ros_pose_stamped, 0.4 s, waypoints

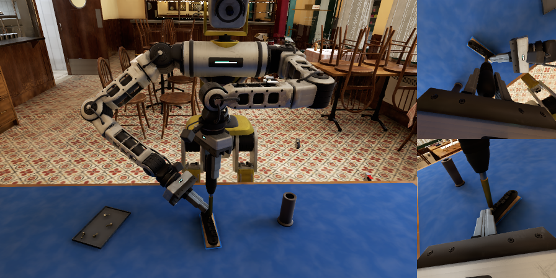R 393 -77 44, 45 77 -46, 86 -51 0, 0. L 419 -61 196, 0 0 -100, -86 -50 0, 31. Base. Camera 1024 -98 588, -90 4 -44, 4 100 2
right_pose: {position: {x: 0.3929, y: -0.0774, z: 0.0436}, orientation: {x: -0.743, y: -0.424, z: -0.449, w: 0.259}}
right_gripper: {position: 0.0000}
left_pose: {position: {x: 0.4191, y: -0.0608, z: 0.1959}, orientation: {x: 0.867, y: -0.499, z: 0.002, w: 0.002}}
left_gripper: {position: 0.0313}
base: {forward: 0.0000, left: 0.0000, turn_left: 0.000}

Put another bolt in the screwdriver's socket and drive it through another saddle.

right_pose: {position: {x: 0.3915, y: -0.0799, z: 0.0456}, orientation: {x: -0.743, y: -0.424, z: -0.448, w: 0.258}}
right_gripper: {position: 0.0047}
left_pose: {position: {x: 0.4190, y: -0.0609, z: 0.2012}, orientation: {x: 0.867, y: -0.499, z: 0.001, w: 0.002}}
left_gripper: {position: 0.0000}
base: {forward: -0.0001, left: 0.0000, turn_left: 0.000}
